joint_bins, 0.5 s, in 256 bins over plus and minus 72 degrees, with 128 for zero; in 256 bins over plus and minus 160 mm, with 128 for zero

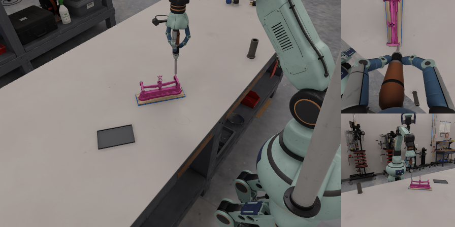R joints 14 31 74 6 67 51, 553 -119 240, -1 6 -100, 39 -92 -6, 22, tips 0 -25 144, 15 8 142, -14 7 142. Torso joints 253. Base. Camera -14 659 836, 42 -54 -73, -79 -61 -1

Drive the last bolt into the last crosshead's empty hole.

128 129 127 128 128 128 13 128 128 128 128 128 128 128 128 128 128 128 128 128
